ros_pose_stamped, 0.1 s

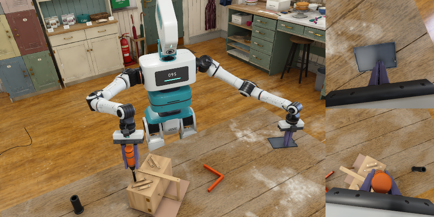R 610 -336 1024, 26 -8 -96, -31 -95 0, 37. L 484 602 775, 0 0 -100, 21 98 0, 2. Base. Camera 1455 -339 1854, -82 17 -55, 25 97 -8
right_pose: {position: {x: 0.6102, y: -0.3365, z: 1.0236}, orientation: {x: 0.978, y: -0.156, z: 0.137, w: 0.020}}
right_gripper: {position: 0.0367}
left_pose: {position: {x: 0.4836, y: 0.6019, z: 0.7751}, orientation: {x: 0.104, y: 0.995, z: 0.002, w: 0.001}}
left_gripper: {position: 0.0018}
base: {forward: 0.0000, left: 0.0000, turn_left: 0.000}

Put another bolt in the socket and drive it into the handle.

right_pose: {position: {x: 0.6101, y: -0.3363, z: 1.0240}, orientation: {x: 0.978, y: -0.156, z: 0.135, w: 0.020}}
right_gripper: {position: 0.0004}
left_pose: {position: {x: 0.4834, y: 0.6019, z: 0.7720}, orientation: {x: 0.104, y: 0.995, z: 0.001, w: 0.001}}
left_gripper: {position: 0.0000}
base: {forward: -0.0001, left: 0.0000, turn_left: 0.000}
